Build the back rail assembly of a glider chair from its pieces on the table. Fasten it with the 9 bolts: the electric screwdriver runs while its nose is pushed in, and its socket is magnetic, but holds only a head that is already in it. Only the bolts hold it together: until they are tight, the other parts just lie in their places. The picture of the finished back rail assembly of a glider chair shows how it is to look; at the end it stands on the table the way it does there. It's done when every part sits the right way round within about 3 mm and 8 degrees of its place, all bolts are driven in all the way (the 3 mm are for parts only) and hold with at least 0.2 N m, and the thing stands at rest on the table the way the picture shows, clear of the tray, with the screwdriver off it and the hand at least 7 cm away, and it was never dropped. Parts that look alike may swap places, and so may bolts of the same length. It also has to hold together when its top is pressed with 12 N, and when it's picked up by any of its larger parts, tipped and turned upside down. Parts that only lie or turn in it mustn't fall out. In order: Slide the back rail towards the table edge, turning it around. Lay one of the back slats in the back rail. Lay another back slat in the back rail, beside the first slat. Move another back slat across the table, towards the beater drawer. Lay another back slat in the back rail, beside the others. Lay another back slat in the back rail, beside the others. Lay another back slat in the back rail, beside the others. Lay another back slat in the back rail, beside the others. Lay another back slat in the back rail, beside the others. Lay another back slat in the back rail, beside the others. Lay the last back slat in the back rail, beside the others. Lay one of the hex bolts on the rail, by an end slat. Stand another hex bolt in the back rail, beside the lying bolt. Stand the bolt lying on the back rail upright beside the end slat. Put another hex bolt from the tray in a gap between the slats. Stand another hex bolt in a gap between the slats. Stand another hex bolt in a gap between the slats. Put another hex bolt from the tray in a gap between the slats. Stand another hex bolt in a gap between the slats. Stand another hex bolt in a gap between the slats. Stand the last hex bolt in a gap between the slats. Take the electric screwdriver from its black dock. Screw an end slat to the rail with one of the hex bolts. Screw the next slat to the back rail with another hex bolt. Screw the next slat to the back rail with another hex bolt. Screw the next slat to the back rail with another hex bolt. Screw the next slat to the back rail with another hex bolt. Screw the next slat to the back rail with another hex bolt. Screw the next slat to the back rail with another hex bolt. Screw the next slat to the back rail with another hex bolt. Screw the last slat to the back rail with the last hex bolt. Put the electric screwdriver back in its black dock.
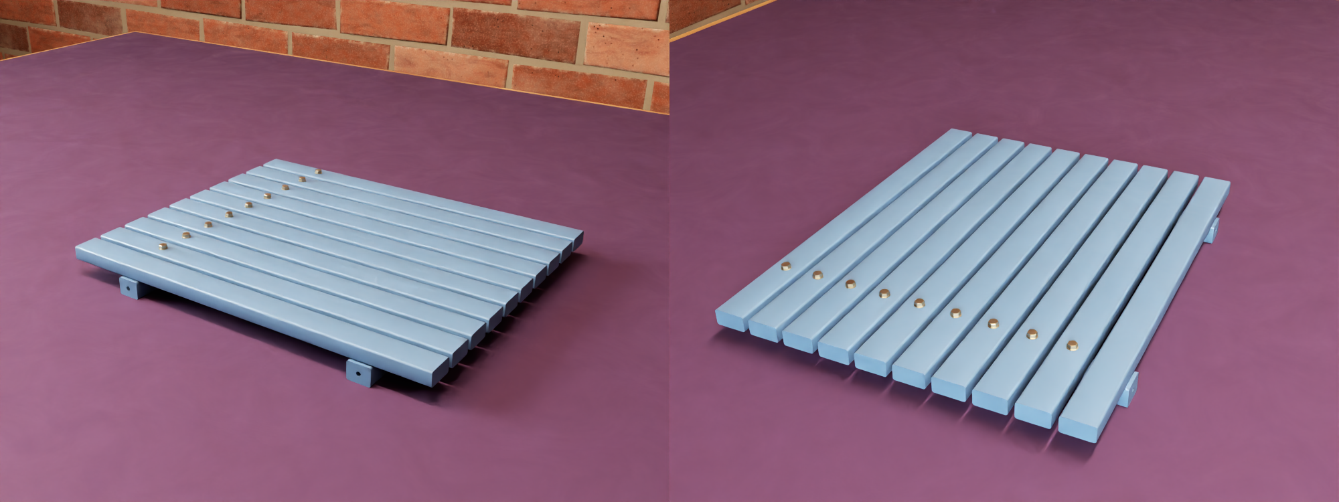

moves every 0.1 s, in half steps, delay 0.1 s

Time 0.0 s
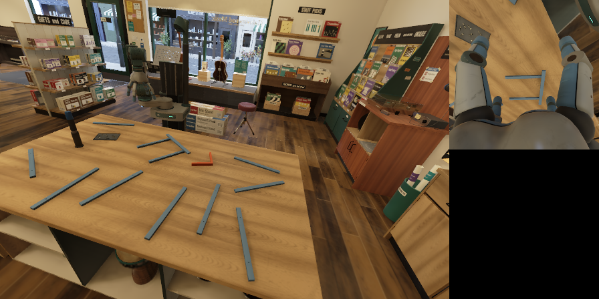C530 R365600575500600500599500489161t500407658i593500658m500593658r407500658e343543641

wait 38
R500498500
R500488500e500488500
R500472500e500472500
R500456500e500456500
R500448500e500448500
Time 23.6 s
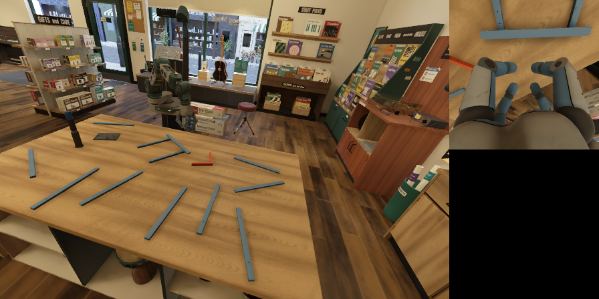C530 R449635543508599507511492599046t500467658i532500657m500532657r468500657e399552590

R471508510491498508500e512462530
R472508512491498508500e510470529
R474506511493498507500
R479504508495498507500e505484515
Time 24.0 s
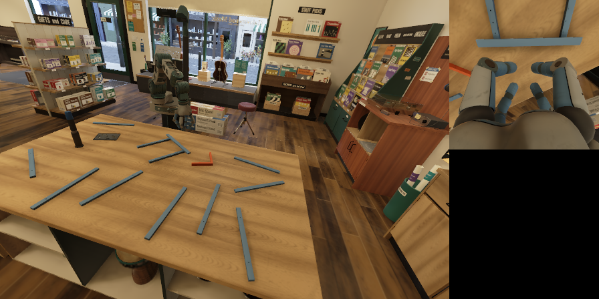C530 R443637545502600501510499600046t500467658i532500657m500532657r468500657e401542597

R487502505
R496500503498500502500
hold
hold
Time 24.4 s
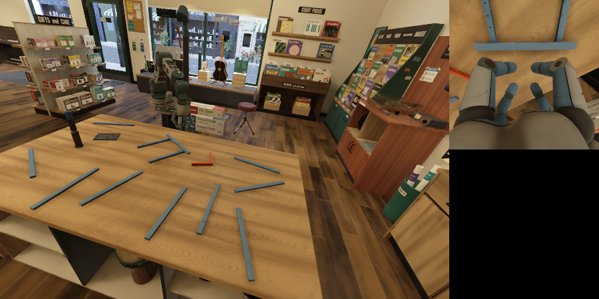C530 R441637546500600500509500600046t500467658i532500657m500532657r468500657e401541598

R502500500
hold
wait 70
R498502498
R495512497
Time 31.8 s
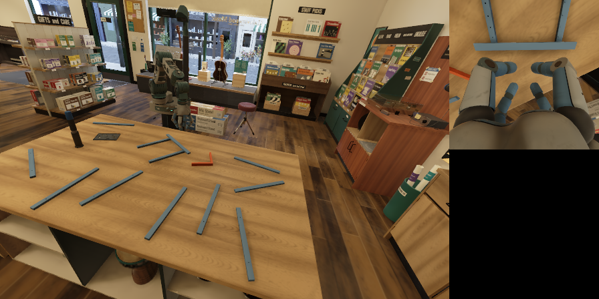C530 R441637546500600500509500600046t500467658i532500657m500532657r468500657e401541598

R491526494
R483544487
R478556482500498500500
R475564478
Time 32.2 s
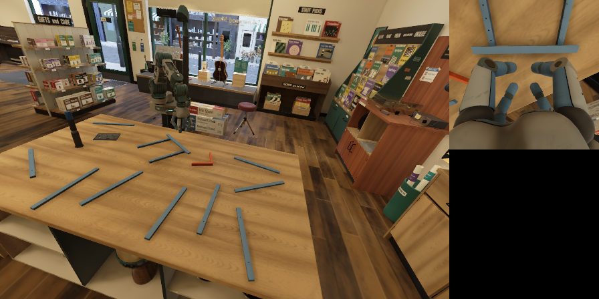C530 R438644544500600500509500600046t500467658i532500657m500532657r468500657e402544594

R476566480
R481560485
R486550489
R493538493
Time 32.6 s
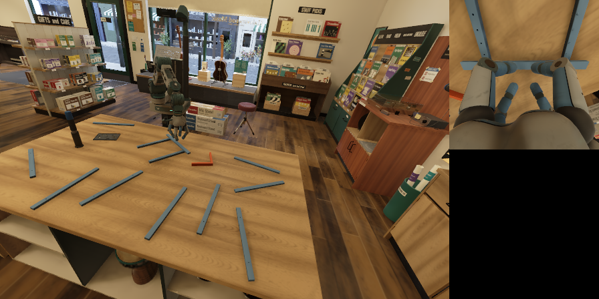C530 R434658540500600500508500600046t500467658i532500657m500532657r468500657e402550588

R495528497
R498518498
R498512500
R498506500
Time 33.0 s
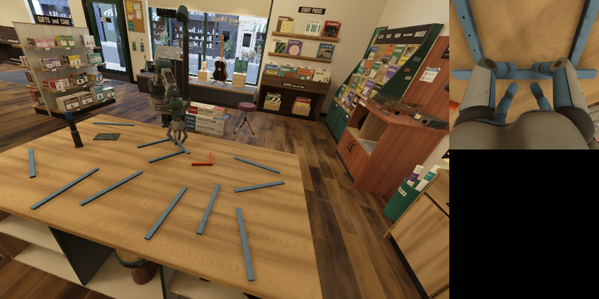C530 R433663539500600500508500600046t500467658i532500657m500532657r468500657e403552586

hold
hold
Rt500509500i493500500m500493500r507500500
Rt500512500i489500500m500489500r511500500
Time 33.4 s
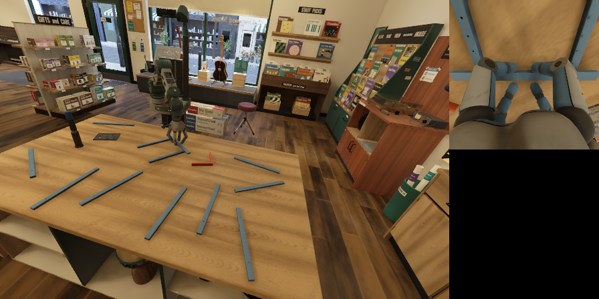C530 R433664539500600500508500600043t500469658i531500657m500531657r469500657e403552586

Rt500513499i489500500m500489500r511500500
Rt500511500i489500500m500488500r512500500
Rt500503499i497500499m500497499r503500499
Rt500506497i492500496m500491496r509500496
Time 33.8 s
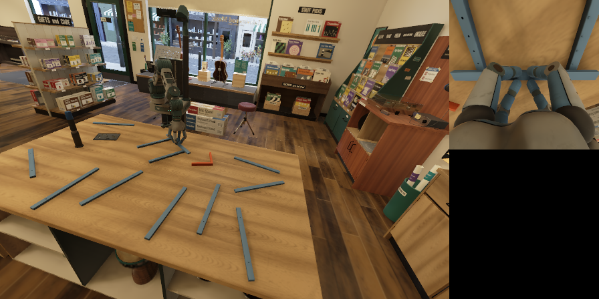C530 R433663539500600500508500600022t500480659i520500658m500521658r479500658e403552586

Rt500507496i491500495m500490494r510500494
Rt500508496i490500495m500489494r512500494
Rt500509496i488500495m500488494r513500494
Rt500510495i487500493m500486493r514500493
Ri486500493m500485493r515500492
Rt500511494i485500492m500484492r517500491
Rt500512494i484500491m500483491r518500491
Rt500513494i483500491m500482491
Rt500513493i481500490m500481489r520500489
Rt500514493m500479489r521500489
Rt500515492i479500489m500478488r522500488
Rt500516492i478500488m500477487r523500487
Ri477500487m500476486r524500486
Rt500517491i476500486m500475486r526500485
Rt500518490i475500485m500474485r527500485
Rt500519490i474500485m500473484r528500484
Rt500519489i473500484m500472483r529500483
Rt500520489i472500483m500471482r530500482
Rt500521488i471500482m500470481r531500481
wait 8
R498500500500504500500
R496500501500510500500
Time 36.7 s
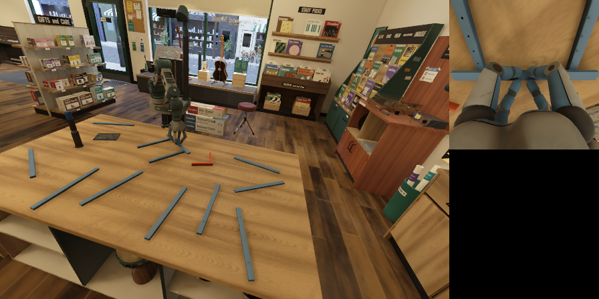C530 R433664539500600500509500600022t500480657i520500657m500521657r479500657e403552586

R492500500500518500500
R489500498500524500500
R487500498500530500500
R488500500500534500500
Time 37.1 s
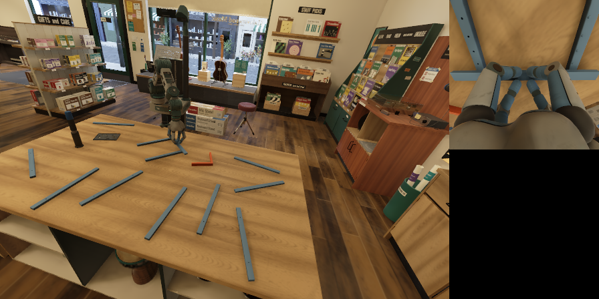C530 R431664539500600500524500597021t500481657i520500657m500521657r478500658e402552586

R488500500500536502500
R488502500500536502500
R486502501500536500500r531500481
R484502501500538500500
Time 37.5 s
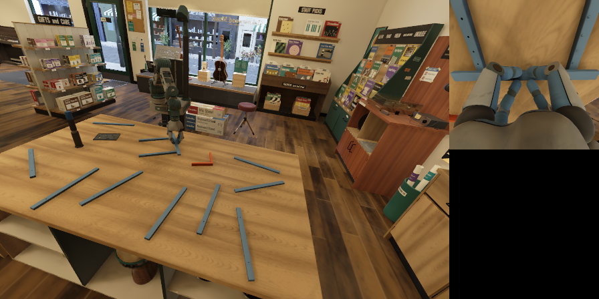C530 R428664539500600500548500588021t500481657i520500657m500521657r478500658e401551586

R484502501500538500500m500470482
R488502502500536500500
R488502502500536500500
R488502502500536500500
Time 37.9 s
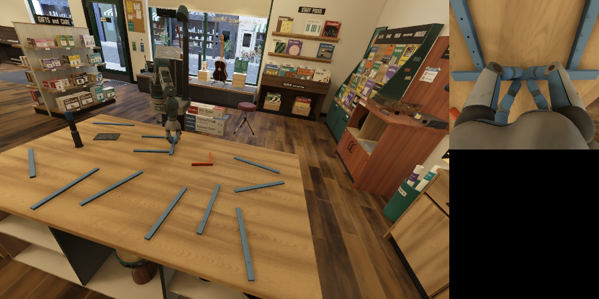C530 R426664540500600500567500575021t500481657i520500657m500521657r478500658e400550586

R486502501500538500500
R486502501500538500500
R488500500500536500500
R488500500500536500500
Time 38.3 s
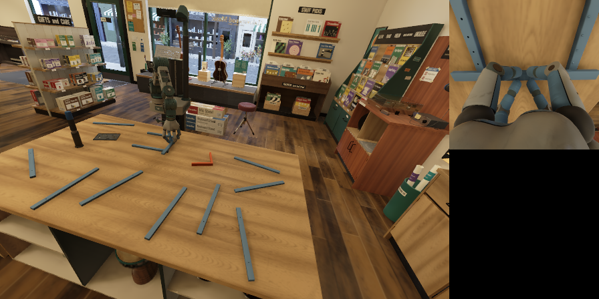C530 R423664540500600500585500552021t500481657i520500657m500521657r478500658e399549586

R488500500500536500500
R486500503500536500500
R486500503500538500500
R488500500502538500500
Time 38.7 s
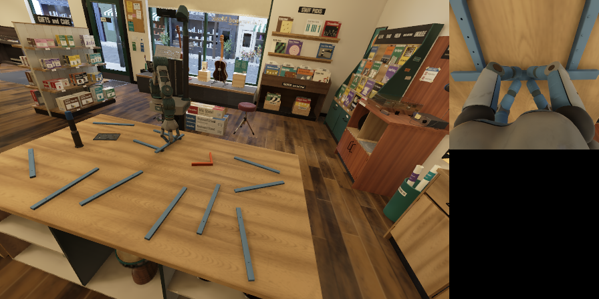C530 R420664540500600500596500528021t500481657i520500657m500521657r478500658e397548587

R488500500502536500500
R486500501500536500500
R484500503500536500500
R488500500500536500500
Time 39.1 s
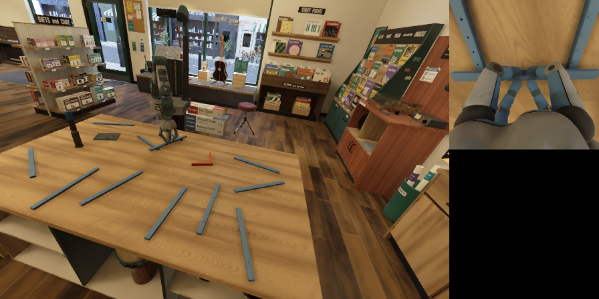C530 R417664540500600500600500502021t500481657i520500657m500521657r478500658e396547587

R490500500502536500500t500520489
R488500500502536500500
R486500503500536500500
R484500503500536500500
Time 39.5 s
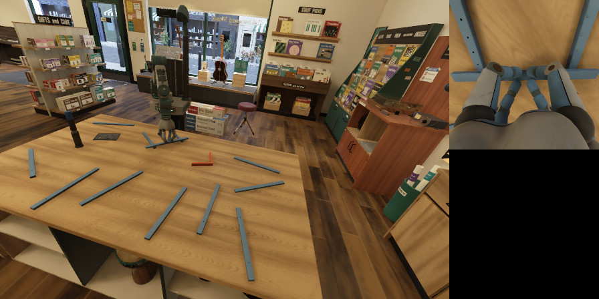C530 R415664540500600500598500480021t500481657i520500657m500521657r478500658e396547587

R488500500500536500500
R488500500500536500500
R488500500500536500500
R488500500500536500500
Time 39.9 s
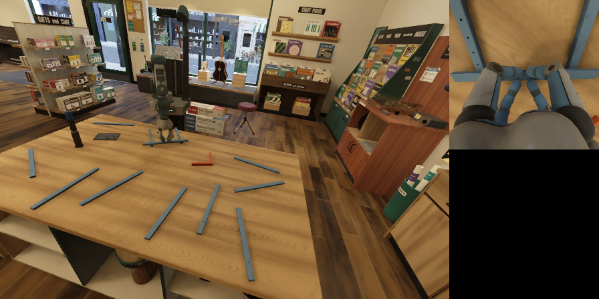C530 R412664541500600500588500452021t500481657i520500657m500521657r478500658e394546587

R488500500500536500500
R486500503500536500500
R486500501500536500500
R488500500500534500500
